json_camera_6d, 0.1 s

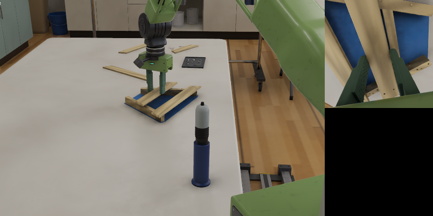R -21 -56 1601, 2 92 39, -87 -18 46, 38. Base. Camera 1381, -2 -92 -39
{"arm": {"position": [-0.021, -0.056, 1.601], "rotation": [-0.498, 0.350, -0.794, -0.867, -0.183, 0.464], "gripper": 0.038}, "base": [0.000, 0.000, 0.000]}

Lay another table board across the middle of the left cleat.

{"arm": {"position": [-0.020, -0.053, 1.602], "rotation": [-0.498, 0.347, -0.795, -0.867, -0.184, 0.463], "gripper": 0.032}, "base": [0.000, 0.000, 0.000]}
